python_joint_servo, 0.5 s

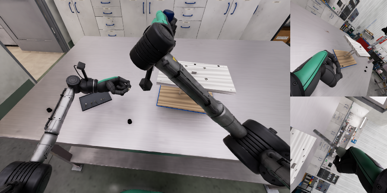R joints 60 6 -51 113 -26 -97 -30, 569 -46 320, 64 -73 -24, 75 66 1, 0, tips 35 64 102, 20 38 67, 5 37 67, -10 33 62, -23 32 59. L joints 27 22 -3 85 92 -78 12, 522 126 98, -36 -89 -27, -93 34 12, 0, tips 18 -41 105, 19 -53 107, 7 -45 62, -10 -43 56, -22 -42 51. Torso joints 205. Base. Head 6 39. Camera 159 10 490, 65 8 -75, 11 -99 -2
right.servo_j([1.040, 0.109, -0.891, 1.966, -0.448, -1.693, -0.527])
right.gripper.move(0.000)
right.move_thumb(0.035, 0.064, 0.102)
right.move_index(0.020, 0.038, 0.067)
right.move_middle(0.005, 0.037, 0.067)
right.move_ring(-0.010, 0.033, 0.062)
right.move_little(-0.023, 0.032, 0.059)
left.servo_j([0.474, 0.388, -0.044, 1.479, 1.614, -1.354, 0.213])
left.gripper.move(0.000)
left.move_thumb(0.018, -0.041, 0.105)
left.move_index(0.019, -0.053, 0.107)
left.move_middle(0.007, -0.045, 0.062)
left.move_ring(-0.010, -0.043, 0.056)
left.move_little(-0.022, -0.042, 0.051)
torso.move(0.205)
base.move(0.000, 0.000, 0.000)
head.move(0.109, 0.678)

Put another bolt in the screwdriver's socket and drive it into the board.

right.servo_j([1.031, -0.021, -0.997, 1.816, -0.586, -1.870, -0.383])
right.move_thumb(0.034, 0.065, 0.102)
right.move_index(0.021, 0.044, 0.057)
right.move_middle(0.005, 0.044, 0.060)
right.move_ring(-0.011, 0.044, 0.057)
right.move_little(-0.023, 0.041, 0.047)
left.servo_j([0.701, 0.287, -0.148, 1.137, 1.750, -1.603, 0.127])
left.move_thumb(0.018, -0.045, 0.104)
left.move_index(0.020, -0.050, 0.105)
left.move_little(-0.021, -0.042, 0.050)
head.move(0.111, 0.678)
